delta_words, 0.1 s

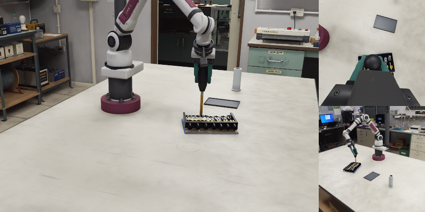R 168 359 1334, 8 88 46, 98 0 -18, 36. Camera 532, 0 33 94, 100 -1 0

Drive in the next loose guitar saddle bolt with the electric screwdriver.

R left 5 away 1 tipaway 0 close 36
